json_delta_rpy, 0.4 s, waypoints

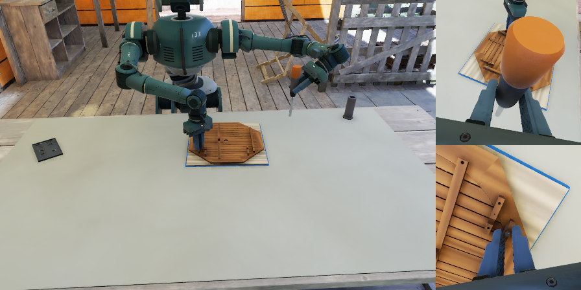R 481 60 41, 0 0 -100, 59 -81 0, 12. L 406 442 247, 13 -79 -60, -99 -17 1, 29. Base. Camera 1610 95 793, -83 3 -55, 5 100 -1

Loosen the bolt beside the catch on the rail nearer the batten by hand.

{"right": {"position": {"x": 0.0, "y": -0.1, "z": 0.3}, "rotation": {"roll": 0.0, "pitch": 0.0, "yaw": -35.3}, "grip": 0.10}, "left": {"position": {"x": -0.1, "y": 0.0, "z": 0.8}, "rotation": {"roll": -0.1, "pitch": 0.0, "yaw": 0.0}, "grip": 0.00}}
